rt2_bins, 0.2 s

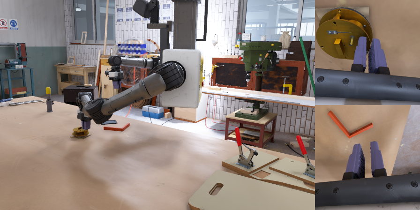R 489 -330 264, -8 3 -100, -34 -94 0, 14. L 575 -25 64, 1 0 -100, -93 37 0, 9. Base. Camera -161 1422 557, 20 -95 -22, -98 -21 1

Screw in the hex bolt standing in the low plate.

0 128 128 128 128 128 128 217 132 127 128 128 129 180 230 128 128 128
